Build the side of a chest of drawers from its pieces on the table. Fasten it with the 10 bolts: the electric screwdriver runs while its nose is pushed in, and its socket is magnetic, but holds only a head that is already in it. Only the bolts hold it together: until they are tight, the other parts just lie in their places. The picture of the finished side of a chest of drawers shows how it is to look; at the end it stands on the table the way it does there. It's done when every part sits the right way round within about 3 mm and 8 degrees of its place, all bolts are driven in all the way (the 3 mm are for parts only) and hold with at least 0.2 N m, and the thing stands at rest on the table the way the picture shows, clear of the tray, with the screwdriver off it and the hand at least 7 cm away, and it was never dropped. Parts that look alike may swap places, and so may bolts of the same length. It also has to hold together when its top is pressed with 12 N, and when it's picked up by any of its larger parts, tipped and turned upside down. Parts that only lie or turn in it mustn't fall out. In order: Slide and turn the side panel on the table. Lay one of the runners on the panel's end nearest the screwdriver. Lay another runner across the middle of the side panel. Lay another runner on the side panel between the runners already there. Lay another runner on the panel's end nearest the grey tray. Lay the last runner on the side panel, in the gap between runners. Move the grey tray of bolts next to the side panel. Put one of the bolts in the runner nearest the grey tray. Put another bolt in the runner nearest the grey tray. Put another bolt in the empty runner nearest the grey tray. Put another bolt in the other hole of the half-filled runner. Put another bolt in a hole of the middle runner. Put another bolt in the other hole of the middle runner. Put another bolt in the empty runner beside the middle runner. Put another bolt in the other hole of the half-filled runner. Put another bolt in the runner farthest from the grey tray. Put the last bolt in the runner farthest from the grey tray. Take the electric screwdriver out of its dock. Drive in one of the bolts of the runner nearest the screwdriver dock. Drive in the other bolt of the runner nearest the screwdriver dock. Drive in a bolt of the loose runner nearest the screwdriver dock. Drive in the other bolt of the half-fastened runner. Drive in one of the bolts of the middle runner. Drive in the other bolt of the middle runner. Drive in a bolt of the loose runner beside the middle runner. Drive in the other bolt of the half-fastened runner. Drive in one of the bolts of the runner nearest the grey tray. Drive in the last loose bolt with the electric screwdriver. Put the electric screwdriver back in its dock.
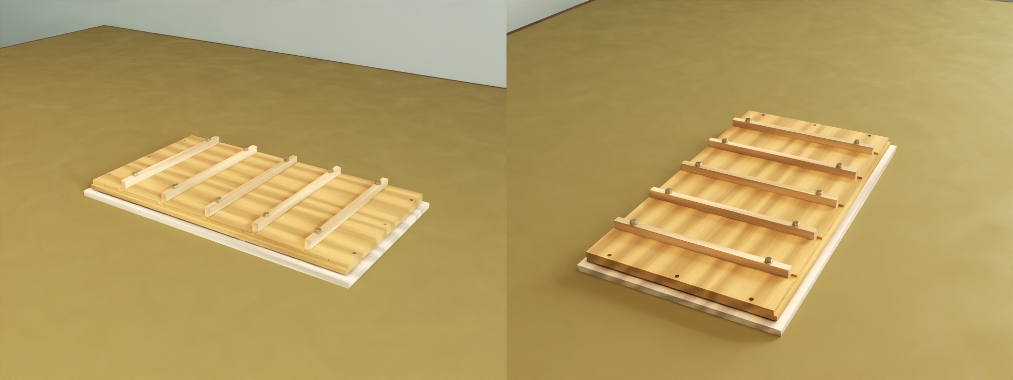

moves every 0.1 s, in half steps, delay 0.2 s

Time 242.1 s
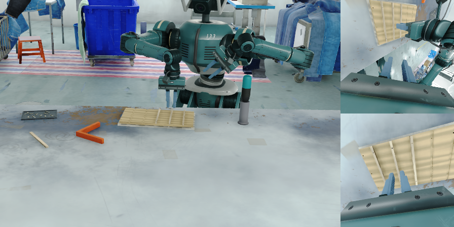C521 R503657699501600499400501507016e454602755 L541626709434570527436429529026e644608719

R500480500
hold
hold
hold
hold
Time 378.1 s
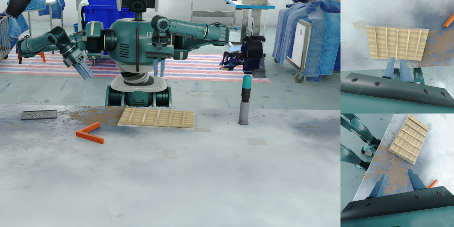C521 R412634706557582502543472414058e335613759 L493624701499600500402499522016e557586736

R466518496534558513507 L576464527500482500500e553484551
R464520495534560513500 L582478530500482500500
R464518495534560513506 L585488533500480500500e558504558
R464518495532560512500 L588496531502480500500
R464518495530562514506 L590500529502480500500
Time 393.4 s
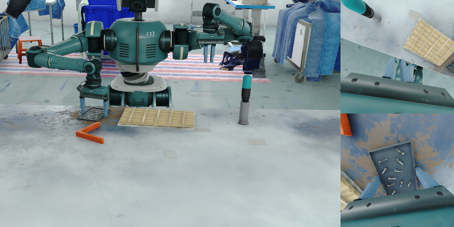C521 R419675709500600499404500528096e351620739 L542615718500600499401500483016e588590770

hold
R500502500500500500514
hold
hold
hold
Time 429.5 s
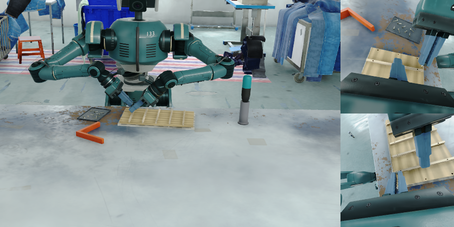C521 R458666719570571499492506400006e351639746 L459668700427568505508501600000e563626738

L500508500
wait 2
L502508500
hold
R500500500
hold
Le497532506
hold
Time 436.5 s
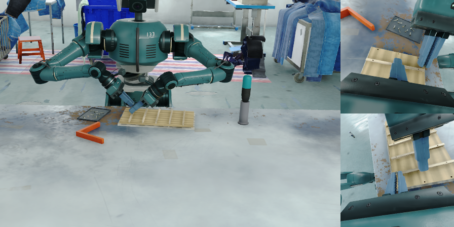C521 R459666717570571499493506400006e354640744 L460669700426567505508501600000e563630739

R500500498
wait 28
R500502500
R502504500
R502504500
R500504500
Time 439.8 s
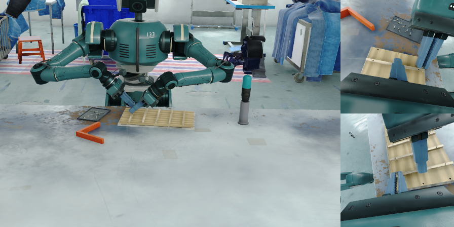C521 R460666716570571499493506400006e354640743 L459669700426567505508501600000e563630739

R500506500
hold
R500504500
R500504500
R500506500502498502500
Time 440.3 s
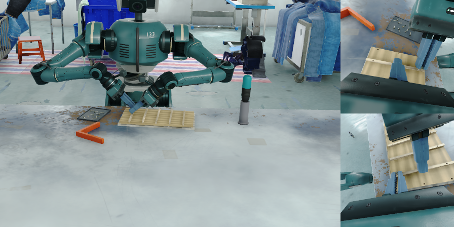C521 R460667716571571499493505400006e354641744 L459669700426567505508501600000e563630739

hold
R500502500500500500500
R500500500
R500502500
R500504500
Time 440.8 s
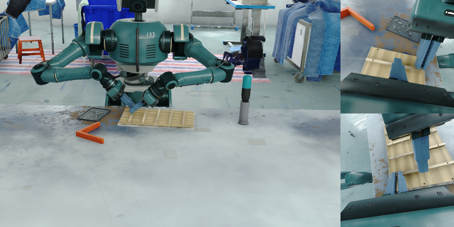C521 R460668716570571499494506400006e354641743 L459669700426567505508501600000e563630739

R500506500
hold
R500504500
R500504500
hold
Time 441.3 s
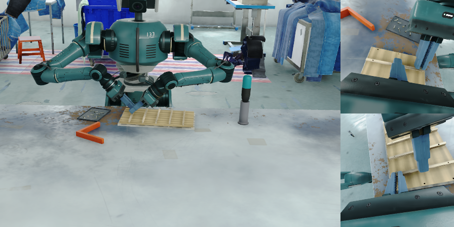C521 R460669716570571500494506400006e354641744 L459669700426567505508501600000e563630739

hold
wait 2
Re510528510
hold
R500502500
hold
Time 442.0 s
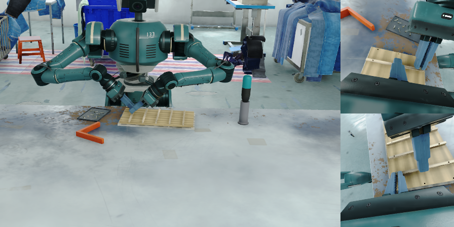C521 R460669716570571500493506400006e356645745 L460669700426567505508501600000e563630739

hold
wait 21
R500500500500500500514
R500500500500500500507
hold
hold
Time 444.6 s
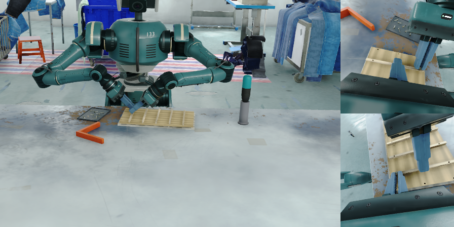C521 R460669716570571499494506400015e356645745 L459669700426567505508501600000e563630739

hold
hold
hold
hold
hold
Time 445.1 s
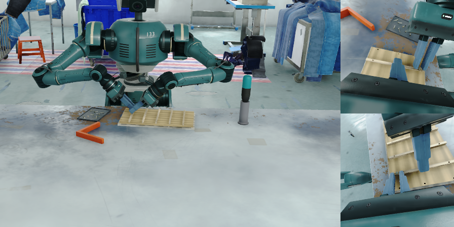C521 R460669716570571499494506400013e356645745 L459669700426567505508501600000e563630739

hold
hold
hold
hold
hold
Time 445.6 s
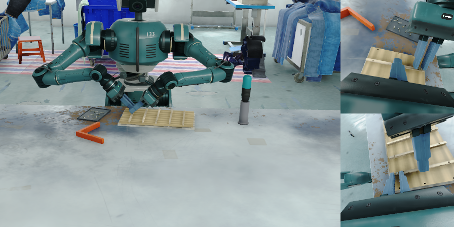C521 R460669716570571499494506400013e356645745 L459669700426567505508501600000e563630739

hold
hold
hold
hold
hold
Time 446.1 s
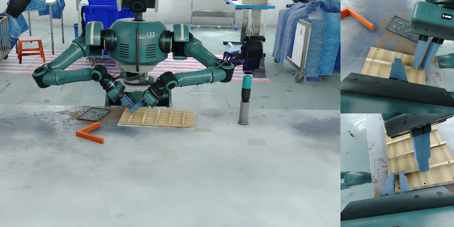C521 R460669716570571499494506400013e356645745 L459669700426567505508501600000e563630739

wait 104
R500498498
R500494500
R500488500
R500482500
R498476500504502501500
R494474499510506502500
R488474498520514504500
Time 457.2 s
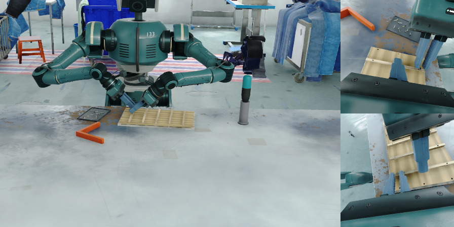C521 R460666716570571500493506400013e356643744 L459669700426567505508501600000e563630739

R480478496530522504500
R472484495540530506500
R466490496547536509500
R464492497553540512500
R462494495552540514503
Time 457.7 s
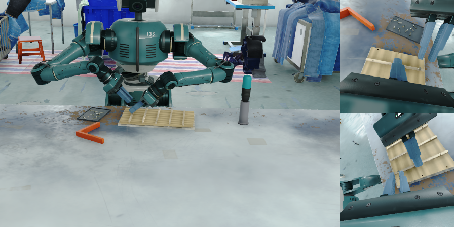C521 R455660716567574506473532409013e354639743 L459669700426567505508501600000e563630739

R462498495550542514500
R462500495550542516496
R462500495550542518500
R460502496551542520500 L502508500
R458502496549542522500
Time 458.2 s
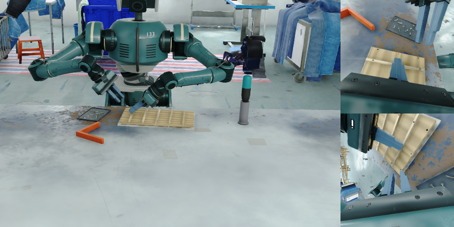C521 R444659715562577517438561451012e351635744 L459669700426567505508501600000e563630739

R458500494548544524500
R460502494546544525500
R460504496546542527500
R462506497544542527500
R464512495543542529500
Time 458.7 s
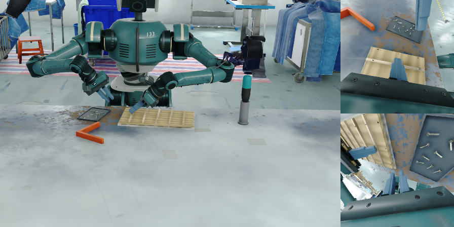C521 R432659714553579531415550517012e349631745 L460669700426567505508502600000e563630739

R466516496543542531500 L500506502
R468520496539542532500
R472526497534536527500 L500508500
R478530496526528521500
R488528498517518516500
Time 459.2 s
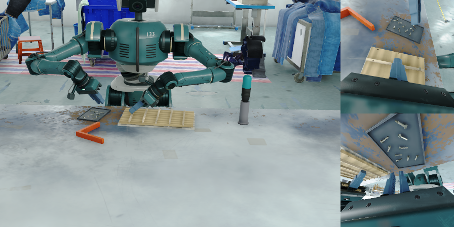C521 R424663712546579541421516559012e349630744 L459669700426567505508501600000e563630739

R494524501508510510500 L502506502
R496520499
R498514500
L500508500
hold
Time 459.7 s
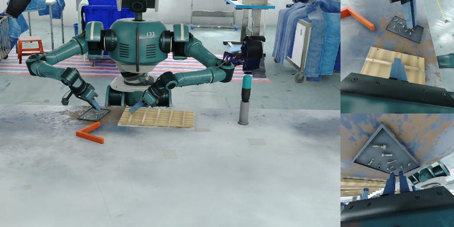C521 R422669712543578544428501570012e349631744 L460669700426567505508501600000e563630739

L500506500
hold
hold
L502508500
hold
L502506500
hold
hold
hold
L500508500
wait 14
R500502502
R497502506502500500500
R495502507502498500503
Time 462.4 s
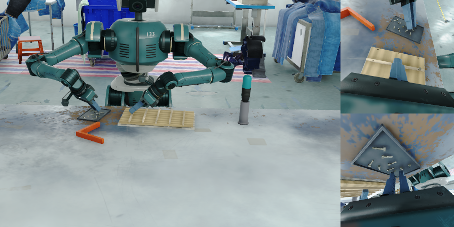C521 R422669712543579544428501569012e349631744 L459669700426567505508502600000e563630739

R495502507
R494504509500498498496
R494504509
R495506505
R497506504 L502506502
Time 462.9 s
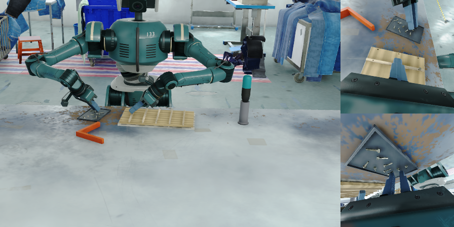C521 R420670715543578545427501568010e347631746 L459669700426567505508502600000e563630739

R500506502
R500504500500496500500 L500508500
R502502498500490500500
R502500498500486500500 L500506500
R502500498500482500500
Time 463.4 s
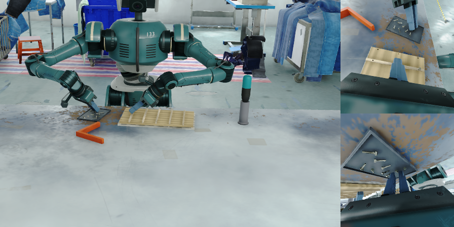C521 R420671715542578547425501566010e348632746 L459669700426567505508502600000e563630739

R502500498500482500500
R502500498500482502500
R502500498500482502500
R502500498500484500500
R502500498500484500500
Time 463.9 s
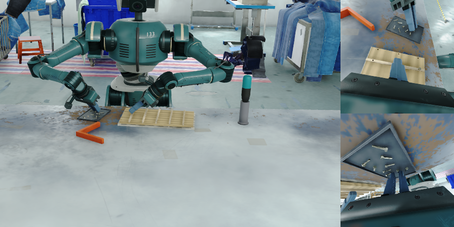C521 R421671715533578553415500552010e353632741 L459669700426567505508501600000e563630739

R502500498500482500500
R504500499500482500500 L502508500
R502502498500482500500e516490483
R502502498500482500500 L502506500
R500500498500484500500e515486485
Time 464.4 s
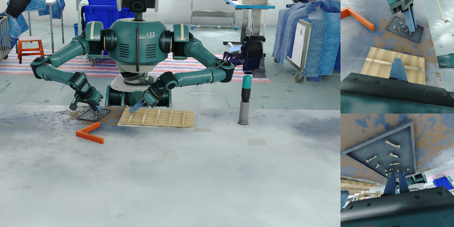C521 R422671714523578558407501537010e357631737 L459669700426567505508502600000e563631739

R500500498500486500500
R500502498500490500500e508486489
R500504500 L500508502
R500506500500498500500e501488496
R500510500
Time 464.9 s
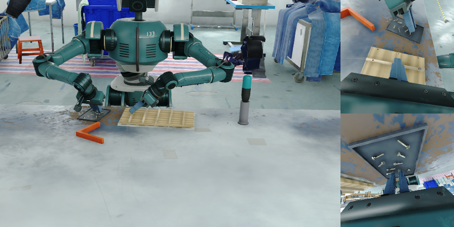C521 R422671714517578560403500526010e360628734 L459669700426567505508502600000e563630739

R500512500
R500500500 L500506500
hold
hold
hold
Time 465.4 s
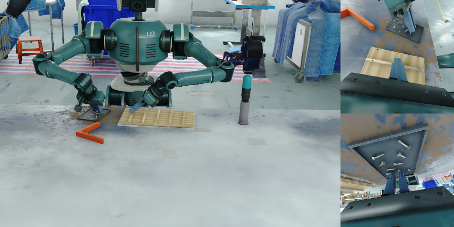C521 R422671714516578561403500526010e360627733 L459669700426567505508501600000e563630739

hold
hold
hold
L500508500
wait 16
R500500500500504500500
R498500500500506500500
R496502497500510500500
R498502498500516500500
R498504500500518500500
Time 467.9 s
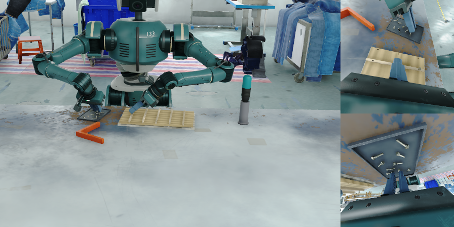C521 R421671714518578560404500529010e358627734 L459669700426567505508502600000e563630739

R496506501500516500500
R494506499500516500500
R496506499500514500500
R498504500500510500500 L502506500
R500504500
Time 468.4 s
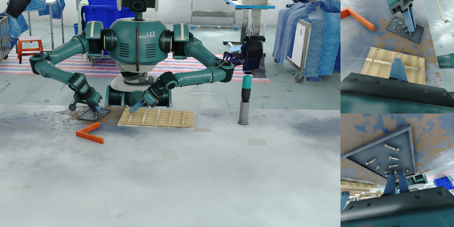C521 R420672714528578556411500545010e354627738 L459669700426567505508502600000e563630739

hold
hold
L500508500
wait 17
R500500500500496500500
R498500498498490502500
R498502498498486502500
R500502498500490500500 L502506502
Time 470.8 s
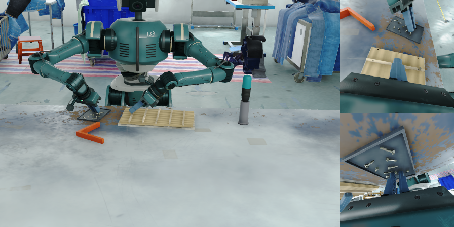C521 R420672714528578556410500545010e354627738 L459669700426567505508502600000e563630739

R500504500
R500504500500498500500 L500508500
hold
hold
hold
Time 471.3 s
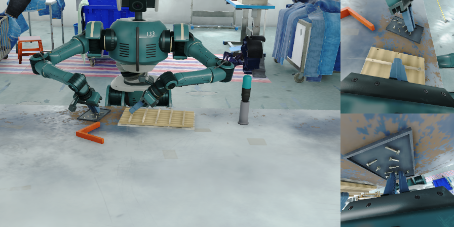C521 R420672714524578557408500539010e356627737 L459669700426567505508502600000e563630739

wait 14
R500504500500500500490
hold
hold
hold
hold
hold
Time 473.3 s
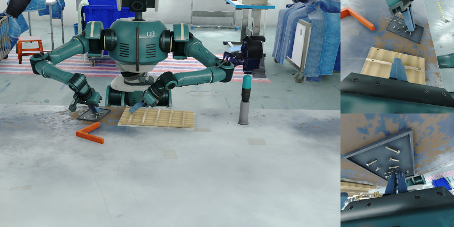C521 R420672714524578557408500538006e356627737 L459669700426567505508502600000e563630739

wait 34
R500500500
R500492498498500500500
R503484496497498495500
R505478495494492491500
R512472490485484481500 L502506500
R519468485479478472500
R524466482472470464500
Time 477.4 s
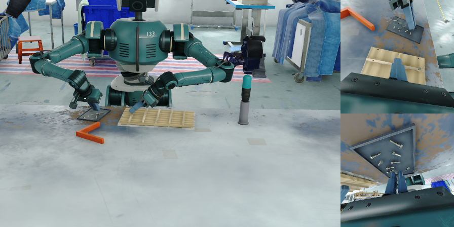C521 R422668713527580554406510532006e355626737 L459669700426567505508501600000e563630739

R528468479467466461500 L500508502
R531472475463464460500
R536480472460462462500
R540488471456460463500
R543494469454460465500
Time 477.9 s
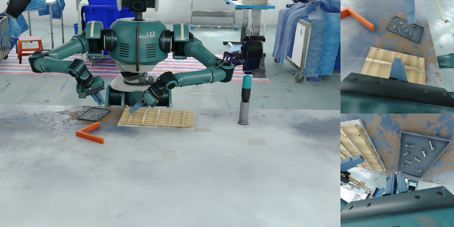C521 R429660707541583538413548491006e355626737 L459669700426567505508502600000e563630739

R543496467453462467500
R543498466453462471500
R543500466450462474500
R543502466450462476500 L502506500
R543502466447462478500
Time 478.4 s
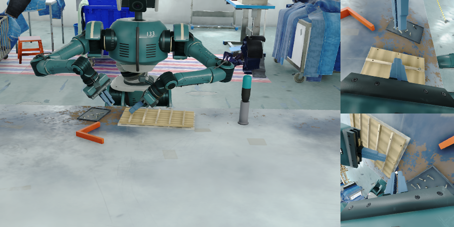C521 R441659698555581519442554439006e358630736 L459669700426567505508502600000e563630739

R543500466445462481500 L502508500
R541502467444464483500
R541504469446466486500
R538508471449470488500 L500506500
R531512475459476492500
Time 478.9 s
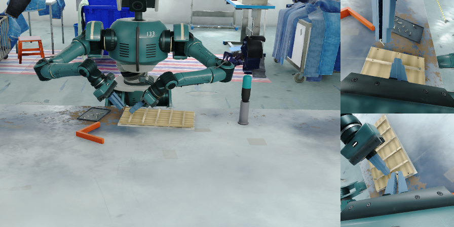C521 R452660688566575500478519404006e362635735 L460669700426567505508502600000e563630739

R521516484471482494500 L500508500
R512520490480488496500
R505522495
R502520498
R500514500500500500500
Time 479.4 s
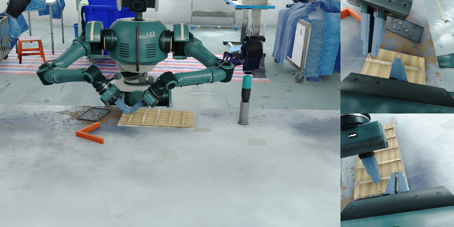C521 R458665684570571491493495400006e364639736 L459669700426567505508502600000e563630739

R500508500
hold
hold
hold
hold
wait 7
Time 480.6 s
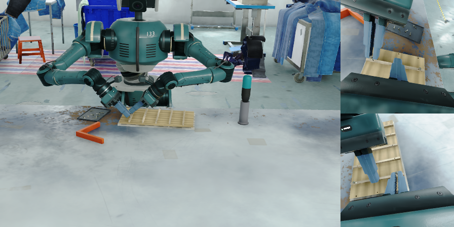C521 R458666684570571491493494400006e364640736 L459669700426567505508502600000e563630739

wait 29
R500502498
R500504498
R502506500
R502506500
R500504500
R500504500
R500506500
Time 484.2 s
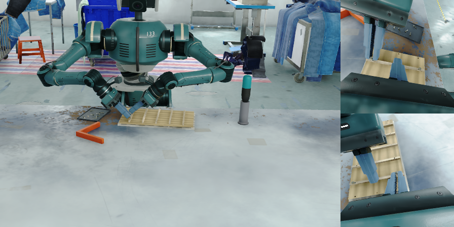C521 R458667684570570491493494400006e364640736 L459669700426567505508502600000e563630739

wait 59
R500508500
hold
R500506500
hold
hold
hold
hold
hold
hold
hold
hold
Re506512501
hold
hold
L502506500
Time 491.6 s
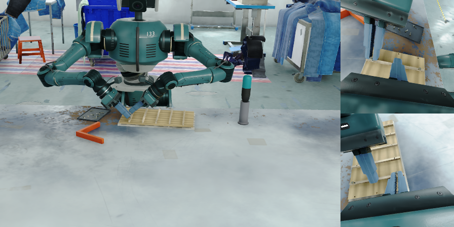C521 R458667684571570491493494400006e364642736 L459669700426567505508502600000e563630739

hold
hold
L500508500
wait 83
R502506500
hold
hold
hold
R500504500
hold
R500506500
hold
hold
hold
hold
hold
hold
hold
hold
hold
hold
hold
hold
Re506508503
hold
